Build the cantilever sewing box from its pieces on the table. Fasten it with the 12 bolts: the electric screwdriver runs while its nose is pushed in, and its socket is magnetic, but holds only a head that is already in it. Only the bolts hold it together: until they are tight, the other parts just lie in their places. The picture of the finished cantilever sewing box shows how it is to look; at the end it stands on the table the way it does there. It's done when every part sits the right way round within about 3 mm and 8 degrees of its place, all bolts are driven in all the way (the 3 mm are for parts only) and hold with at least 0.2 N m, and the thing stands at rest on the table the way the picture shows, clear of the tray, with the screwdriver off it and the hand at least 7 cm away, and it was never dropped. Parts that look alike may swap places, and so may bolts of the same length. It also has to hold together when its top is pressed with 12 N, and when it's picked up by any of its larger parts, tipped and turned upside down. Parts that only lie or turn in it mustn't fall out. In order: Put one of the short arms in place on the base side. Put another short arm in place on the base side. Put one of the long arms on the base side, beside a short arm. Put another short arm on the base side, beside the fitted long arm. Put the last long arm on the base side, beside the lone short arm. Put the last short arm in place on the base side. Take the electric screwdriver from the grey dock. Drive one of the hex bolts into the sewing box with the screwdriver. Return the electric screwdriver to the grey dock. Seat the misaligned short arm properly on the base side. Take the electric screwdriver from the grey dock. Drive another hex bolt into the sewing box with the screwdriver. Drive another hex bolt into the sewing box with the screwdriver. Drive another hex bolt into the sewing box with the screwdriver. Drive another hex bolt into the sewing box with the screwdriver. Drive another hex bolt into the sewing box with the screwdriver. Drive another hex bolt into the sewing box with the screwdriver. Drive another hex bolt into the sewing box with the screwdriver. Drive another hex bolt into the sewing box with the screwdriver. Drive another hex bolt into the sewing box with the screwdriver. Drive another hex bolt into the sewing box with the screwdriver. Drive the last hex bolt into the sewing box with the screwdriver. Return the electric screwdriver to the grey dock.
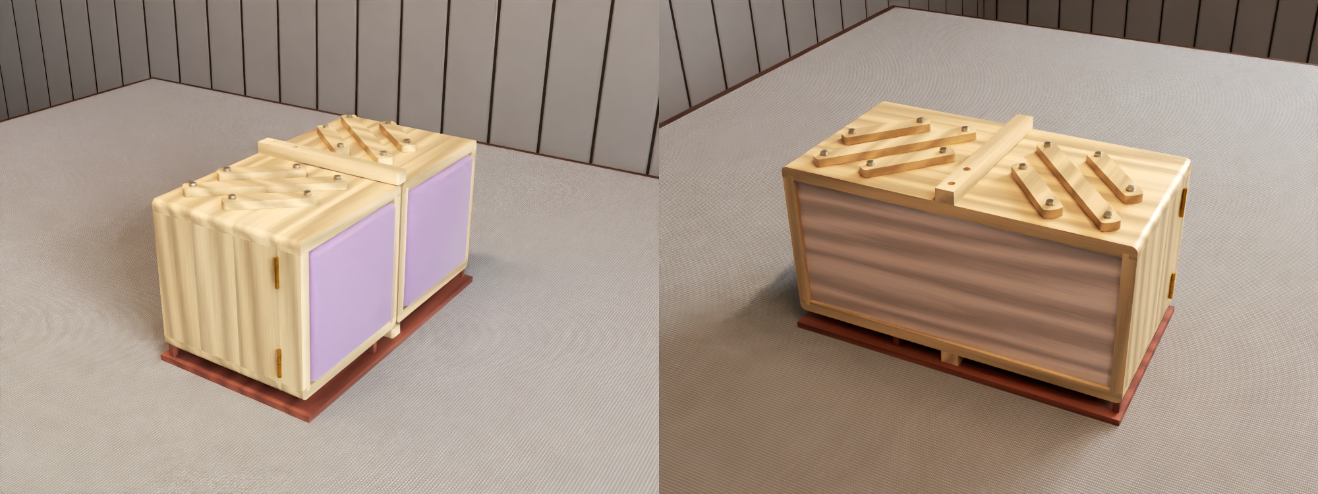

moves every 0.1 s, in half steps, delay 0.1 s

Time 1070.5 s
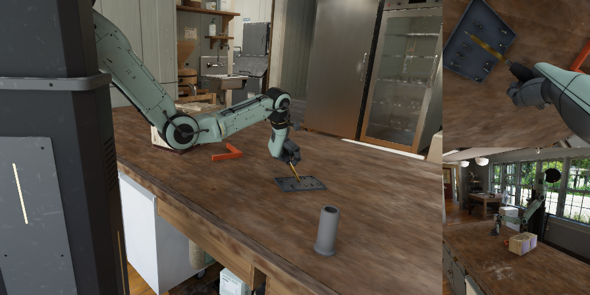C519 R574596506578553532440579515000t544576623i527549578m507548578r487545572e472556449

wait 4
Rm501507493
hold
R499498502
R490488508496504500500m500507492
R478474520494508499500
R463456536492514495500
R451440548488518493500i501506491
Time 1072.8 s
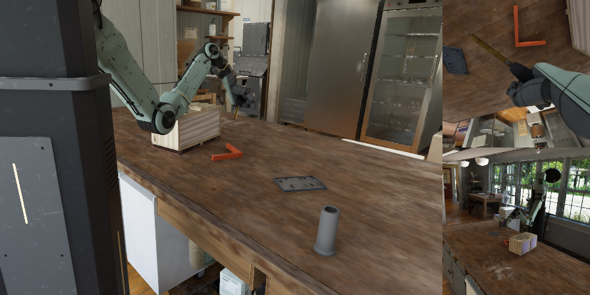C519 R538546534596519480490592538000t544576623i527549578m507548578r487545572e451554477

R438440520519518481500
R437444517522518480500
R435448514522516480500
R433450513522514480500m500507492
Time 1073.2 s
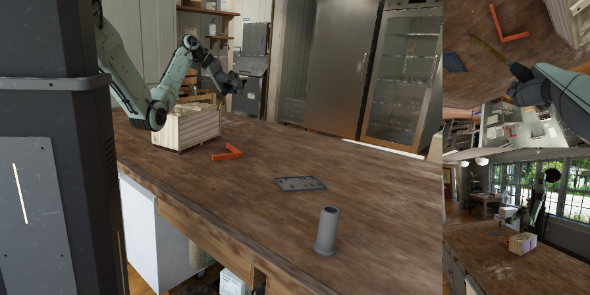C519 R524533538595507469510585551000t544576623i527549578m507548578r487545572e443553482

R433454510523514482500
R434458508525514483500
R433462505527514484500
R431466504528512485500
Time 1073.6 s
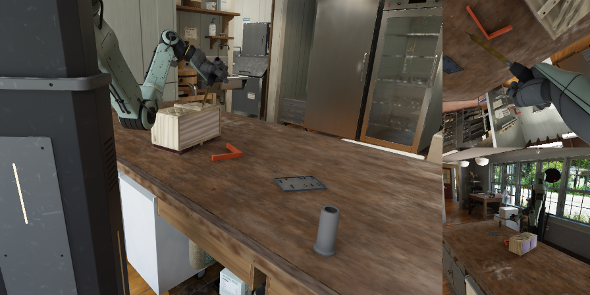C519 R509522540592500460528572564000t544576623i527549578m507548578r487545571e434553484

R431472502528510485500
R428476498528510485500
R429480496528510485500
R430484494530510486500
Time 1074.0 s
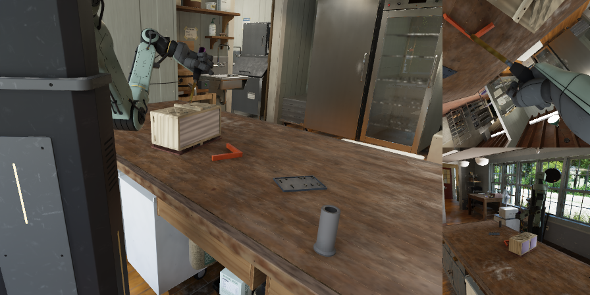C519 R493515540588499453541552575000t544576623i527549578m507548578r487545571e425555484

R430490494532510487500m501507492
R430498494531508489500
R432508495531506489500
R435514495531506489500
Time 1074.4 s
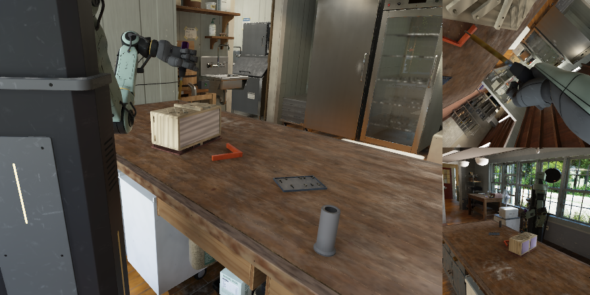C519 R477513539585502447550528582000t544576623i527549578m507548578r487545571e416557481

R448522493525506490500r499508494
R462528493518504494500m500507492
R482528496508502498500
R497524498503502499500
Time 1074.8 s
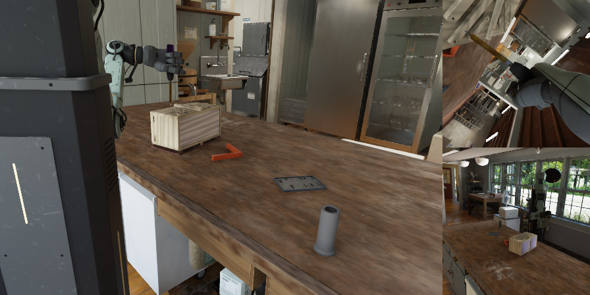C519 R465518537584505446554507584000t544576623i527549578m507548578r487545571e411560476

R501514498
hold
hold
R500498500503500502500
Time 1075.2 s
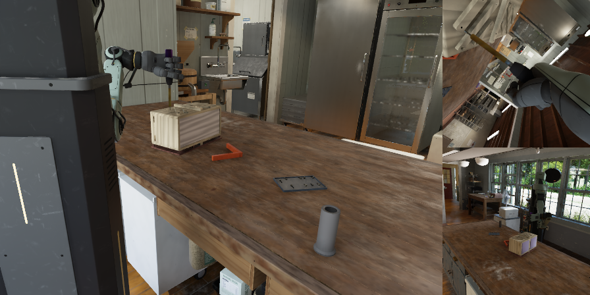C519 R465522537583505445555506583000t544576623i527549578m507548578r487545571e411561474

Rm499507492
hold
hold
hold
Rm500507492
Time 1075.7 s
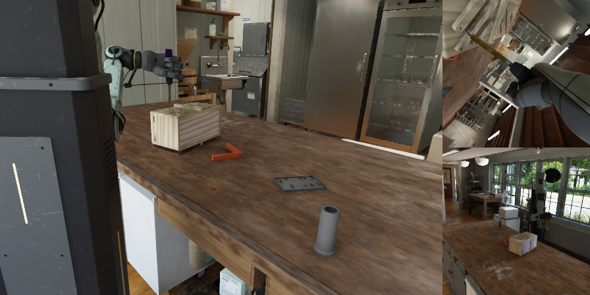C519 R465522537583506445555506584000t544576623i527549578m507548578r487545571e411561474

hold
hold
hold
Rr500508495
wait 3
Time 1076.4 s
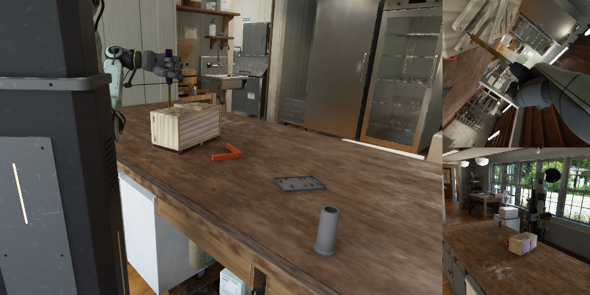C519 R465522537583506445555506584000t544576623i527549578m507548578r487545572e411561474

Rr499508494
Rm501507492
hold
R498502499500500500500
R498506499501500498500m500507492
R498504499
R498500499
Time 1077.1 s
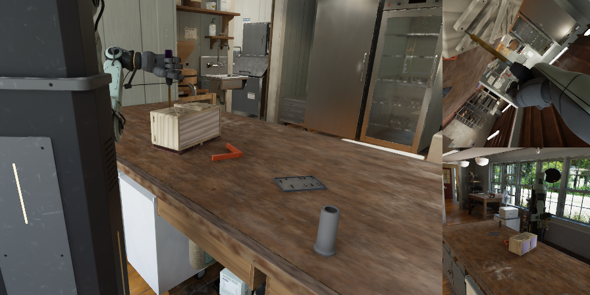C519 R464522537583505445555505584000t544576623i527549578m507548578r487545572e411562473

hold
hold
Ri500507492
Rr499508493
hold
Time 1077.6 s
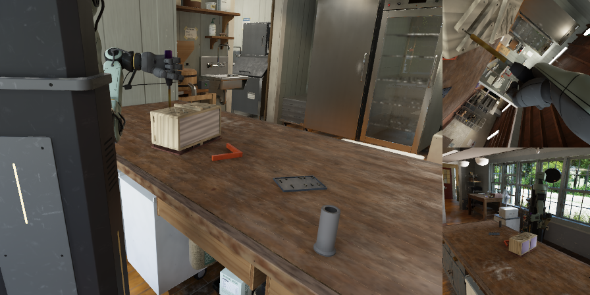C519 R464523537583505445555505584000t544576623i527549578m507548578r487545571e411562473

hold
hold
hold
Rm499507492
R500500500
hold
Ri501506491m500507492
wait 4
Ri501507492r499508494
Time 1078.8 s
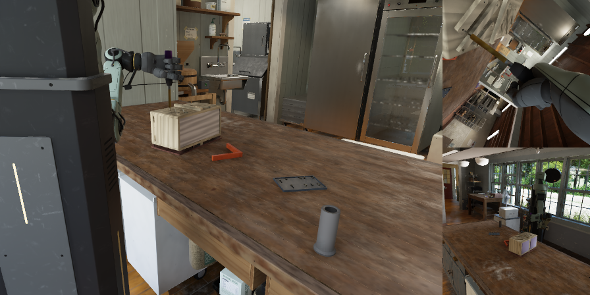C519 R464523537583505445555505584000t544576623i527549578m507548578r487545571e411562473

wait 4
Rm501507492
hold
hold
hold
Rm500507492
hold
R500500500
R500504500e499510502
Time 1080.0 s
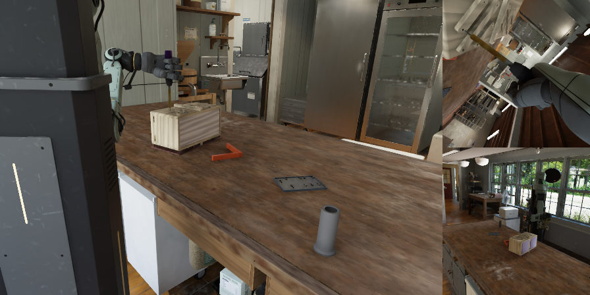C519 R464523537583505445555505584000t544576623i527549578m507548578r487545571e411562473

R498510499
hold
R500500500
hold
hold
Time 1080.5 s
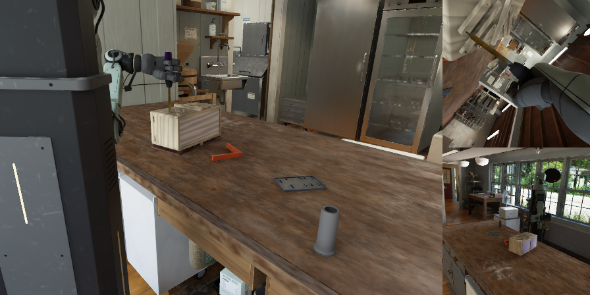C519 R464524537583505445555505584000t544576623i527549578m507548578r487545571e411563473

R500500500r500508494
hold
Rm499507492
hold
hold
hold
Rm500507492r499508494
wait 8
R500500500
R500504500501500498500m501507492
R500506500
R500504500
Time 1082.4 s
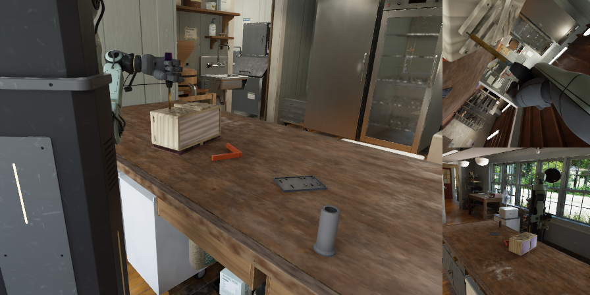C519 R464525537583504445555505584000t544576623i527549578m507548578r487545571e411564472

R501504498
R501506498i502507492
R503508499r499508494
R506510499m500507492
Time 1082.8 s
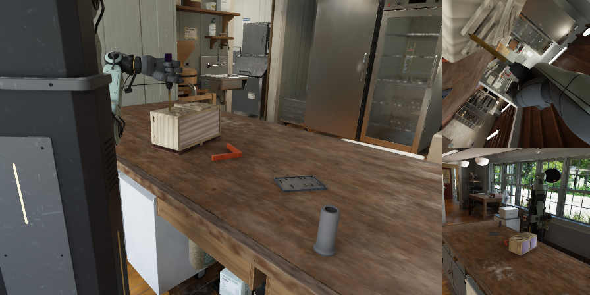C519 R464526537584505445555504584000t544576623i527549578m507548578r487545571e411564472

R503510499i501507492
R503510499
hold
R500508500
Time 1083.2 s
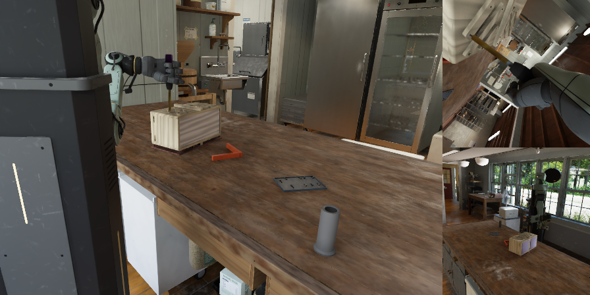C519 R465527537584506446554504584000t544576623i527549578m507548578r487545571e411564471

R500508500
hold
R502508501i500507492m499507492
hold
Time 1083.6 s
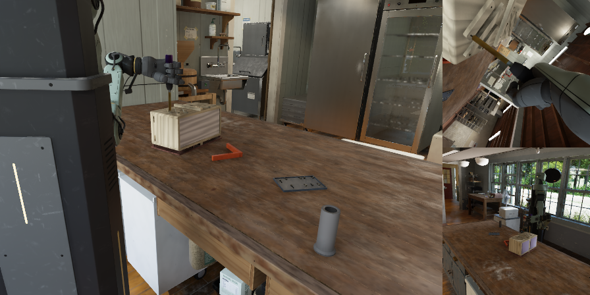C519 R465527536584507446554504584000t544576623i527549578m507548578r487545571e411564471

hold
hold
R500508500
hold
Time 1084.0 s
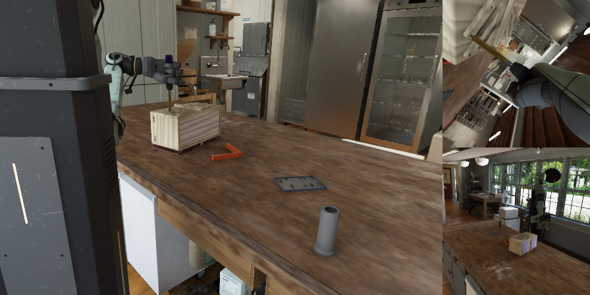C519 R465527537584507446554504584000t544576623i527549578m506548578r487545571e411564471

Ri501507492m501507492
hold
R502508501
hold
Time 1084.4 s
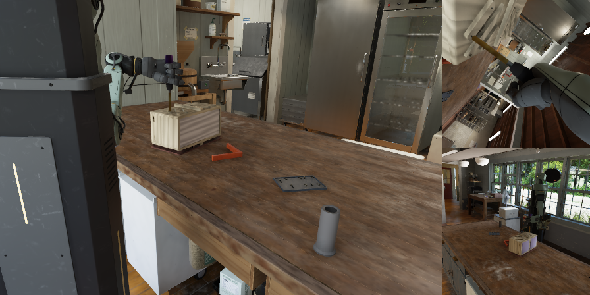C519 R465527536584507445554504584000t544576623i527549578m507548578r487545571e411564471

hold
hold
hold
R500508500
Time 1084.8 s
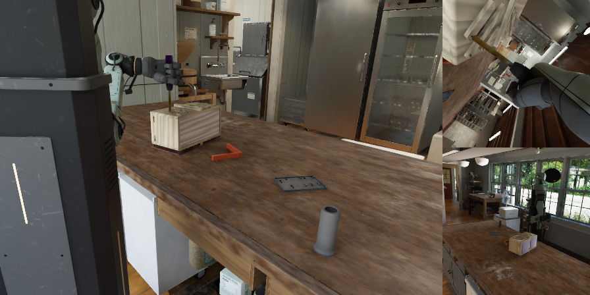C519 R465528536584507446554504584000t544576623i527549578m507548578r487545571e411564471

Ri502507492
hold
hold
Ri501507492
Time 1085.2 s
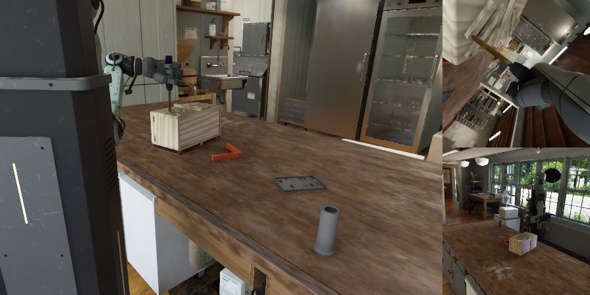C519 R465528536584507446554504584000t544576623i527549578m507548578r487545571e411564471

hold
hold
R500508500
hold
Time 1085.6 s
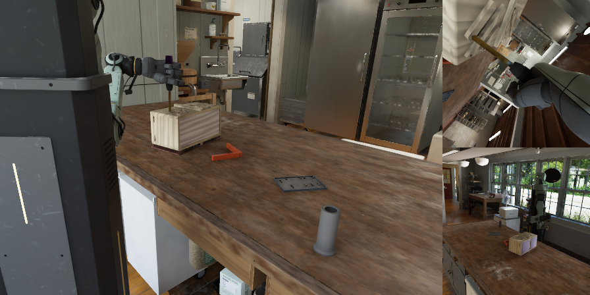C519 R465528536584507446554504584000t544576623i527549578m507548578r487545571e411565471

R502508501
R502508501
hold
R500508500
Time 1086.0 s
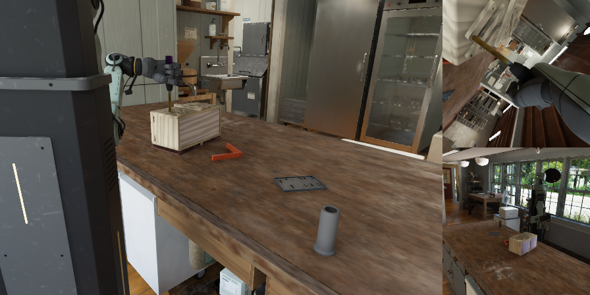C519 R465528536584507446554504584000t544576623i527549578m507548578r487545571e411565471

hold
R502508501m500507493
Ri500507492
hold
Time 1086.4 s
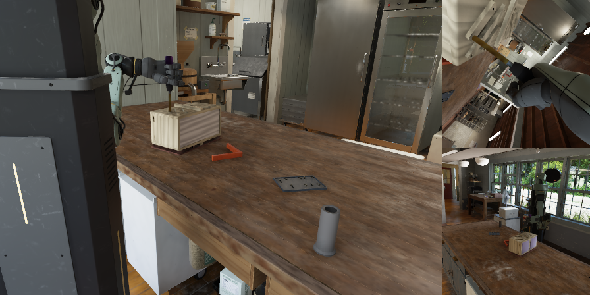C519 R465528536584507446554504584000t544576623i527549578m507548578r487545571e411565470

hold
R503508499
hold
Ri501507492
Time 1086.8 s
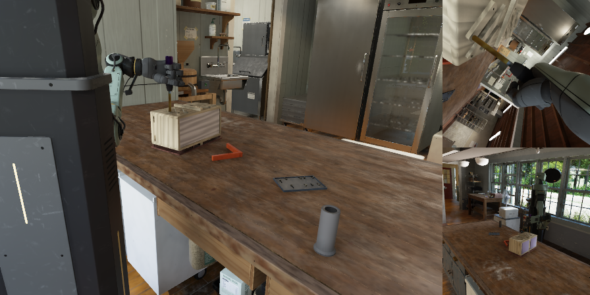C519 R465528536584507446554504584000t544576623i527549578m507548578r487545572e411565470

Rm500507492
hold
hold
hold
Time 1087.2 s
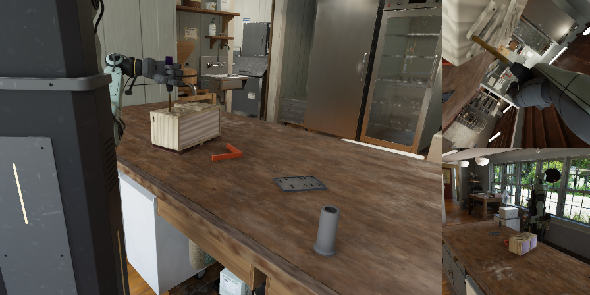C519 R465528536584507446554504584000t544576623i527549578m507549578r487545572e411565470

Rr500507493
hold
hold
hold
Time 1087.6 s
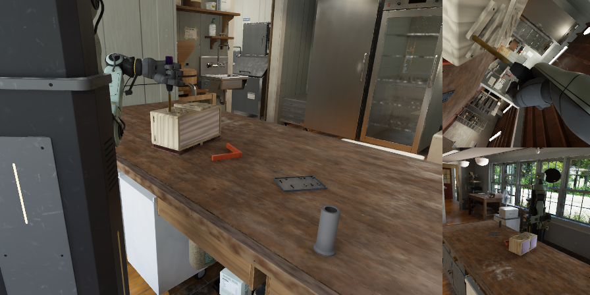C519 R465528536584507446554504584000t544576623i527549578m507548578r487545571e411565470

hold
Ri502507492
hold
hold
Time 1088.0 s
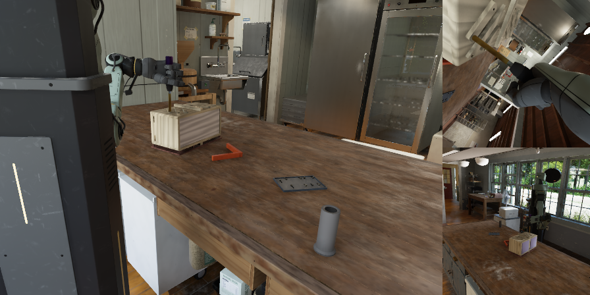C519 R465528536584507446554504584000t544576623i527549578m507548578r487545571e411565470

hold
hold
Ri501507492
hold
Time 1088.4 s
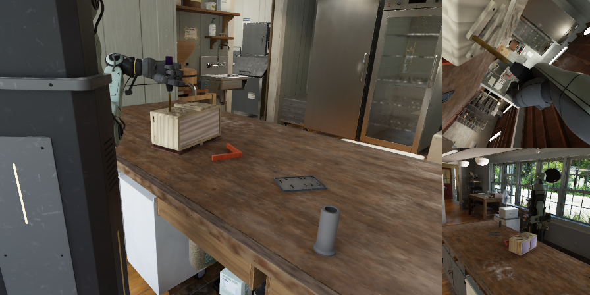C519 R465528536584507446554504584000t544576623i527549578m507548578r487545571e411565470

hold
hold
hold
Ri500507492
R502502501m500507491r499508493
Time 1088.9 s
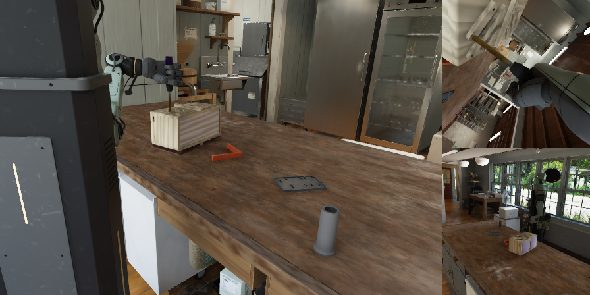C519 R465528536584507446554504584000t544576623i527549578m507548578r487545571e411565470

R500496500
R499488502
R497478505
R495474504m500507492
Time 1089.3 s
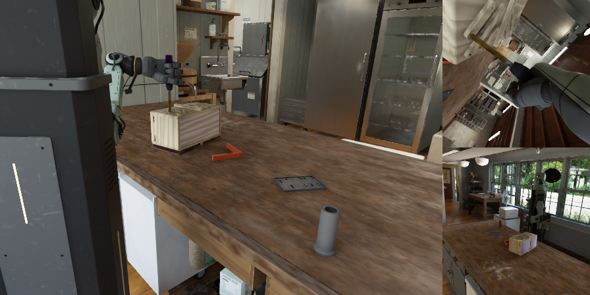C519 R465527537584506445554504584000t544576623i527549578m507548578r487545571e411564471

hold
Rr499508494
R500498500
hold
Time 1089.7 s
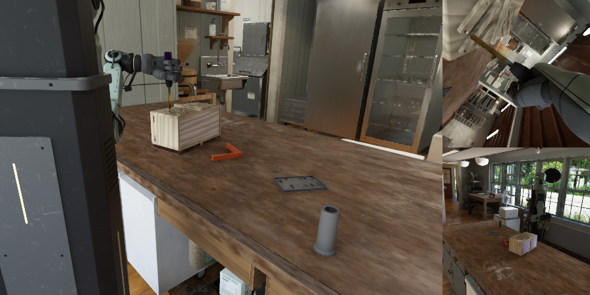C519 R464524537584504445555504584000t544576623i527549578m507548578r487545571e411563473

Ri501506492
hold
hold
hold
hold
hold
hold
hold
Rm500507493
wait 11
Ri501506491
hold
hold
hold
hold
Rm500507492
Ri501507492
Rr500508494
hold
hold
hold
hold
Rr499508494
hold
R507492500498500503500
R525472501491498506500
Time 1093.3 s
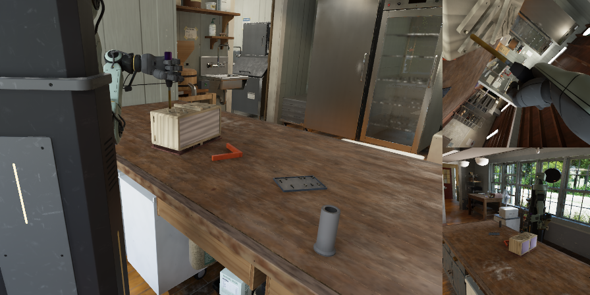C519 R464524537584504445555504584000t544576623i527549578m507548578r487545571e411563473

R543458503482498510500
R559462504475496513500
R567476506472494515500
R570492506469494516500
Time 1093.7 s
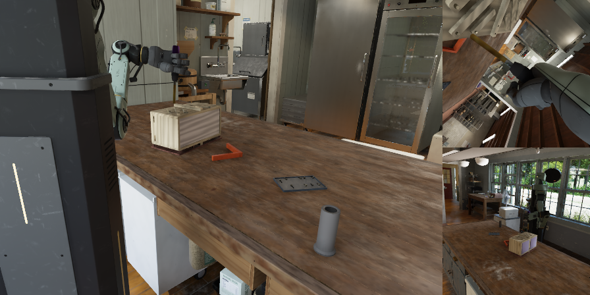C519 R471518538584502446553516583000t544576623i527549578m507548578r487545571e414560478

R571506504469494516500
R572516502471492517500
R572524502471490520500
R573530501473490521500
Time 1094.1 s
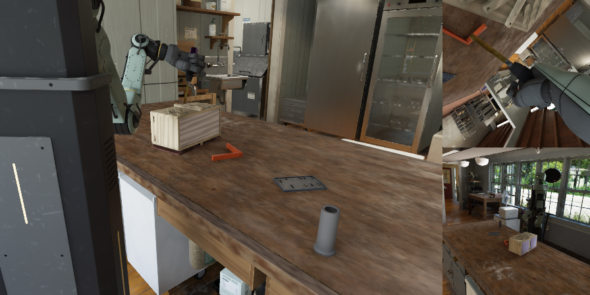C519 R489518539586499449546545577000t544576623i527549578m507548578r487545571e422557483

R571532500474488519500r499508494
R570538497474488519500
R570544494476488520500
R568548493476486523500
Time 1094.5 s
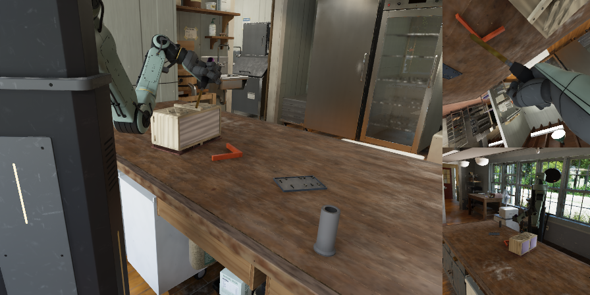C519 R505526539590501456532567567000t544576623i527549578m507548578r487545571e431556483

R566550492476484523500
R564552488477482521500
R562554487479482522500
R561558486481482523500
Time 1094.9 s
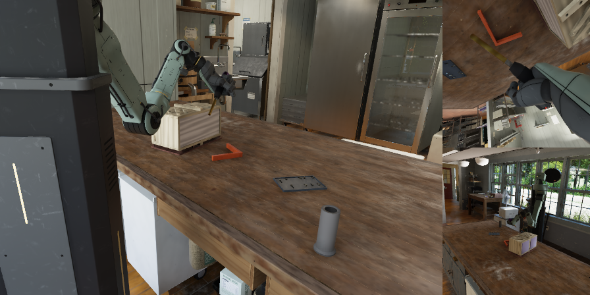C519 R520538538594507465514582555000t544576623i527549578m507548578r487545571e440556480

R558558482483480523500
R553560479483480523500
R550562477485478524500
R550564472488476523500
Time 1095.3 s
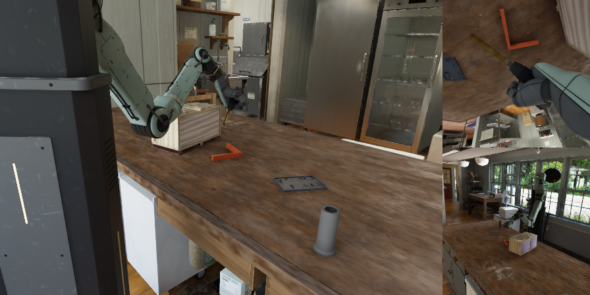C519 R534552535595519477493590543000t544576623i527549578m507548578r487545571e448557475

R551562471488476523500
R550558470491474522500
R549556467493472522500
R549556462495472523500i500507492
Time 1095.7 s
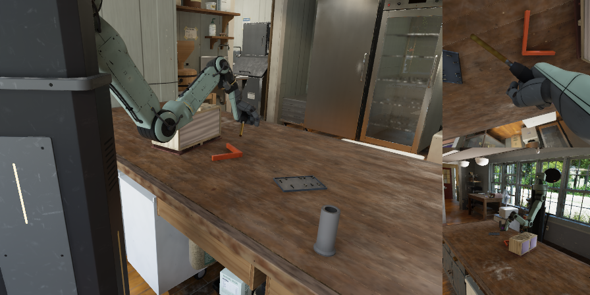C519 R545567529594533492471591531000t544576623i527549578m507548578r487545571e454558469

R549552460499470521500m500507493
R546548453502470520500
R544544448506468518500
R544540445509468515500
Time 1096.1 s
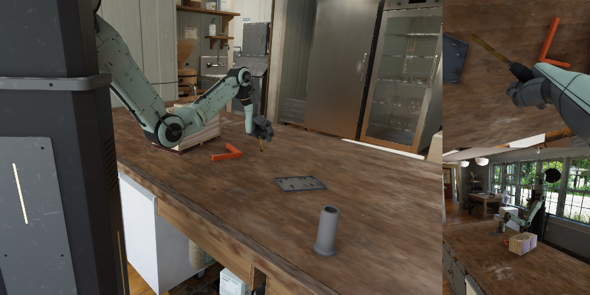C519 R555580521588547512452585520000t544576623i527549578m507548578r487545571e461559460

R541538445509472513500
R534538453509476508500i501507492
R524540465508482505500
R511534483
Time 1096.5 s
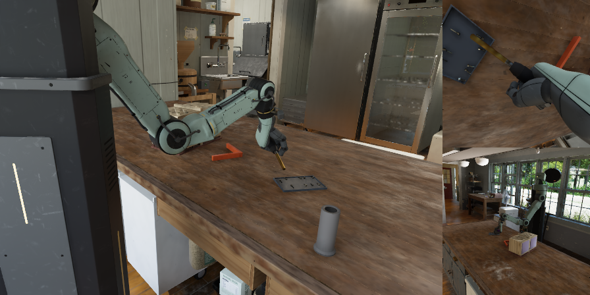C519 R564589511578552534441580514000t544576623i527549578m507548578r487545571e466560450

R501524494501498503500
R498510499499500502500
hold
hold
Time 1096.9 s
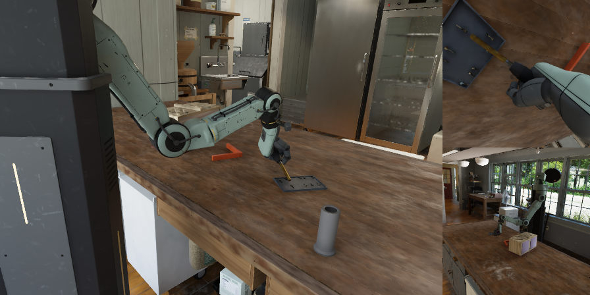C519 R565595509576552538439578514000t544576623i527549578m507548578r487545571e467561448

hold
R499500502497500501500
hold
R498498499
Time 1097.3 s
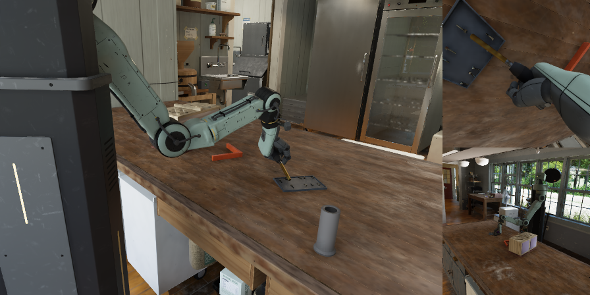C519 R566595509576552538440579513000t544576623i527549578m507548578r487545571e467561448

Ri502507492
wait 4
Ri501507492
hold
hold
Ri500507492
hold
hold
hold
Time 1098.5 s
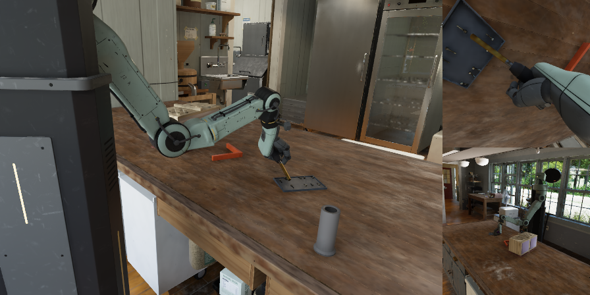C519 R565595509576552538440579513000t544576623i527549578m507548578r487545571e466561448

hold
hold
hold
hold
hold
hold
hold
hold
Ri501506491
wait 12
Ri501507492
hold
hold
R500502500
R499506497
R501508494
R501510491499498502500
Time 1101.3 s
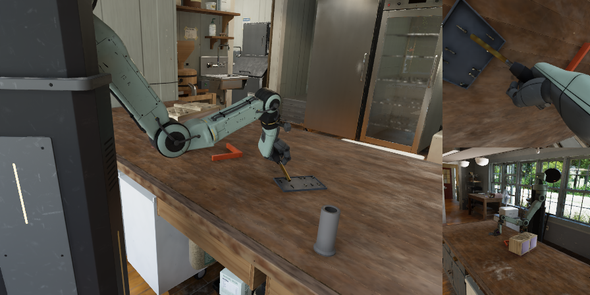C519 R566596508576552538440579513000t544576623i527549578m507548578r487545571e466561448

R502506489
R504502490
R504500490
R504498490
